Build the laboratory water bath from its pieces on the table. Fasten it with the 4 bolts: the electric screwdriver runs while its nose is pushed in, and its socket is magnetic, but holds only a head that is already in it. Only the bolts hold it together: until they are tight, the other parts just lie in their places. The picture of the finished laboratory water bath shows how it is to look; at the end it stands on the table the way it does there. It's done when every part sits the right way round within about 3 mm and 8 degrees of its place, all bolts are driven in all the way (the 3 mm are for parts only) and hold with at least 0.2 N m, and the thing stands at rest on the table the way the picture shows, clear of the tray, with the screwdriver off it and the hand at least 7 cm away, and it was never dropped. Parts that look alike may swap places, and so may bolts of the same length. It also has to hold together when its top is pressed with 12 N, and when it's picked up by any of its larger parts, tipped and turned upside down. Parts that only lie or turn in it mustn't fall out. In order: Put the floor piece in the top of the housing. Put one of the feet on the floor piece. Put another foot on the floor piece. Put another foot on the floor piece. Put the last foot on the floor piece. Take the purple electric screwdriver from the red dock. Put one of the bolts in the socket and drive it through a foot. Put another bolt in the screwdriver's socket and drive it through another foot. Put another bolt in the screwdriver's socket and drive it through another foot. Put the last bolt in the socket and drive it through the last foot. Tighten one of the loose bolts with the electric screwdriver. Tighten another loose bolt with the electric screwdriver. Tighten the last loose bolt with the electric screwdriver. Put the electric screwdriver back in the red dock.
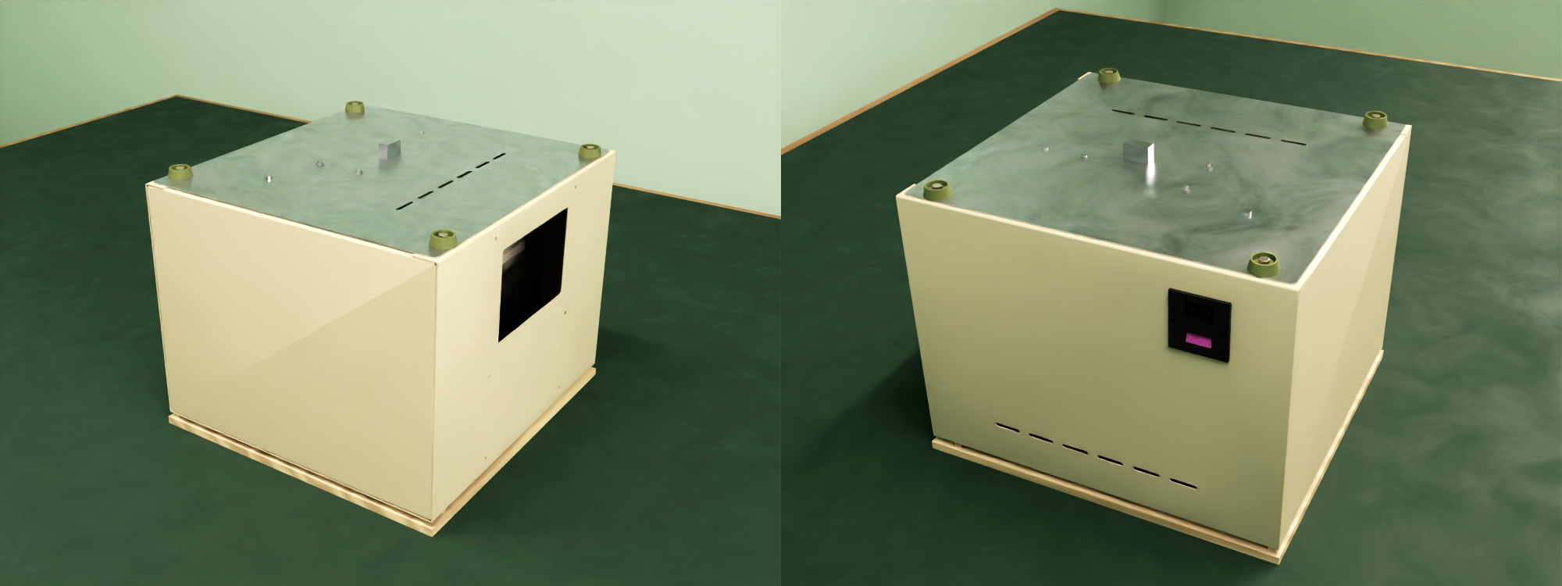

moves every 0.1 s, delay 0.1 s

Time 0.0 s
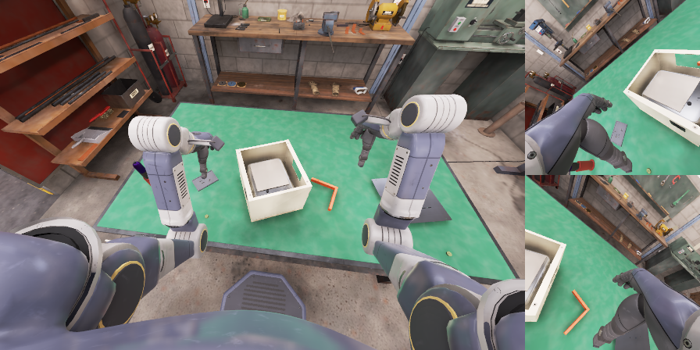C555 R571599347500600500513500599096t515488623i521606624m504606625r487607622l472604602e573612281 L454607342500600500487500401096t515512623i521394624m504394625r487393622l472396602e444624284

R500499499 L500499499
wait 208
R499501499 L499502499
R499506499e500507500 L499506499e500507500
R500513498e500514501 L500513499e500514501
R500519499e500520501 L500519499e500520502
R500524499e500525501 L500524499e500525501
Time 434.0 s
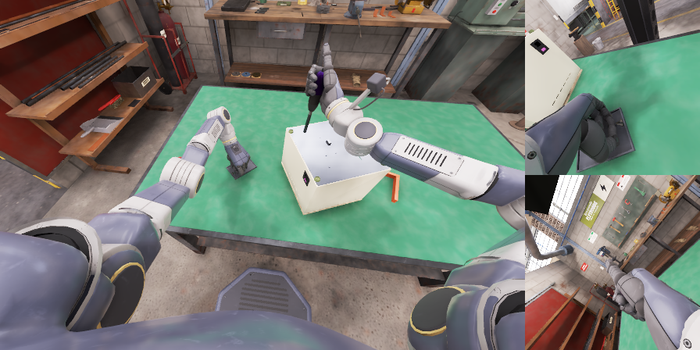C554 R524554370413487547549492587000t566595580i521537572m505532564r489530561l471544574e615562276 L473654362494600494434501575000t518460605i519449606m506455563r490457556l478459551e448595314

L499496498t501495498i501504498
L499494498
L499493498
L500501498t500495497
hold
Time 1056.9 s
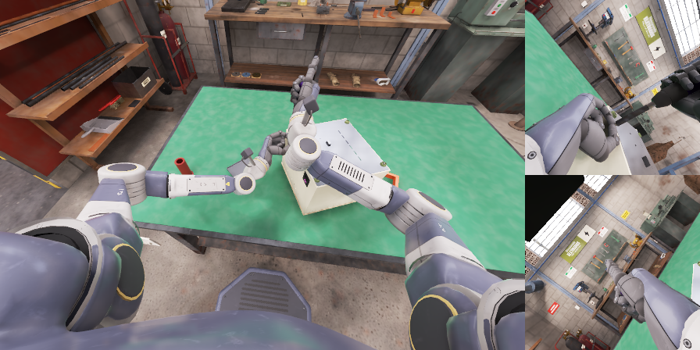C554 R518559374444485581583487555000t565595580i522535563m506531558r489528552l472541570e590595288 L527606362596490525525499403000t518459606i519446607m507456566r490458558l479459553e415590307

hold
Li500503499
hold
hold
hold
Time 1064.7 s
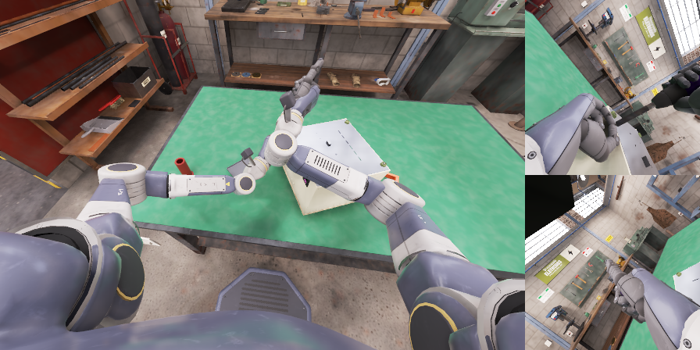C554 R523560376473486595596488525000t565595580i522535563m506531558r489528552l472541570e578595295 L527606362596490525525499403000t518459606i519447607m507456566r490458558l479459553e415590307

R501499499500500500500
hold
hold
hold
hold
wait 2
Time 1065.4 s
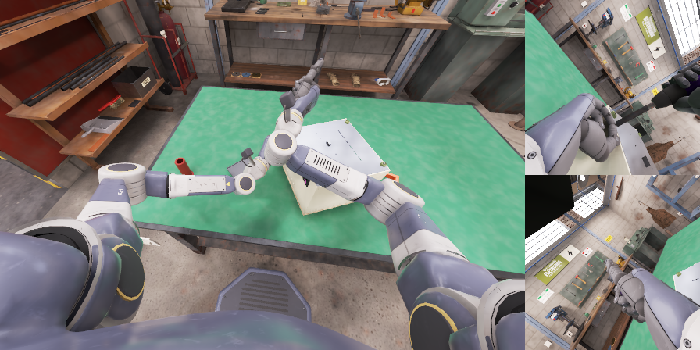C554 R523560376473486595596488525000t565595580i522535563m506531558r489528552l472541570e578595295 L527606362596490525525499403000t518459606i519447607m507456566r490458558l479459553e415590307

hold
hold
hold
hold
hold
hold
hold
hold
hold
hold
hold
hold
hold
hold
hold
hold
Li500502499
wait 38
R501499499500502500500
R502499499500505500500
R502500499499505499500
R502499499500504499500
R502499499500503500500
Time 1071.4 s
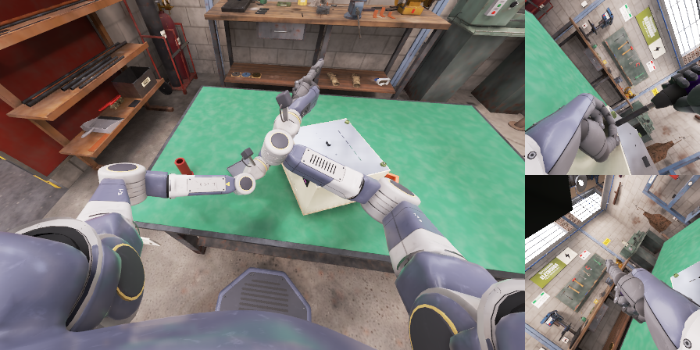C554 R524560376478486597597488520000t565595580i522535563m506531558r489528552l472541570e576594296 L527606362596490525525499403000t518459606i519446607m507456566r490458558l479459553e415590307

R502500499500502500500
hold
hold
hold
hold
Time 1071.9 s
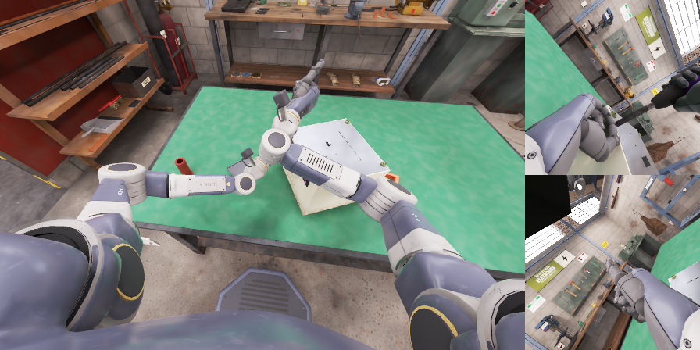C554 R525560377481486597598488517000t565595580i522535563m506531558r489528552l472541570e575594296 L527606362596490525525499403000t518459606i519446607m507456566r490458558l479459553e415590307

hold
hold
hold
Lt501497498
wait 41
Lt501497499
hold
hold
Li501503498
hold
hold
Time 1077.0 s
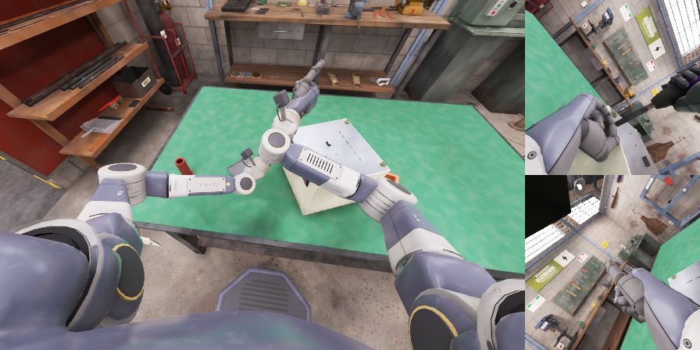C554 R525560377481486597598488517000t565595580i522535563m506531558r489528552l472541570e575594296 L527606362596490525525499403000t518459606i519446607m507456566r490458558l479459553e415591307

hold
hold
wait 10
R500498499
R500496499
R500494499
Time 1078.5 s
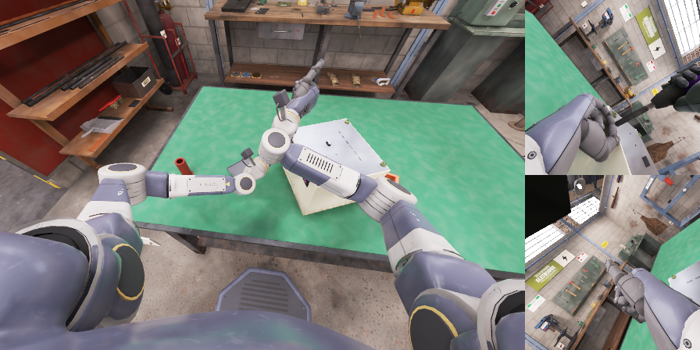C554 R524560377481486597598488517000t565595580i522535563m506531558r489528552l472541570e574594296 L527606362596490525525499403000t518459606i519446607m507456566r490458558l479459553e415591307

R500492498
R500490498 L501499499
R501490499
R501492499 Li500502499
R500493499e500495503 L500500499t499498499
